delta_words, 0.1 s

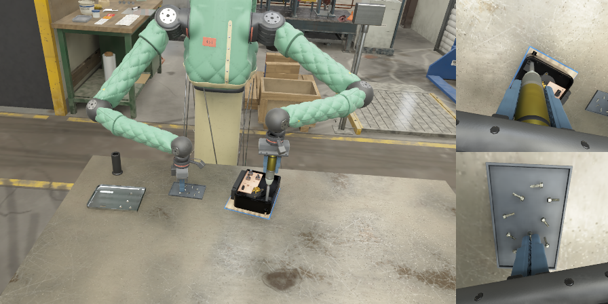R -143 1026 1396, 0 100 0, 13 0 -99, 2. L 210 825 1272, 0 100 -1, -100 0 5, 34. Base. Camera 1041, 3 51 86, 100 -5 0

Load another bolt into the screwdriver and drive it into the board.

R down 1 tipaway 0 close 2 L right 2 tipaway 1 close 33 B500500500
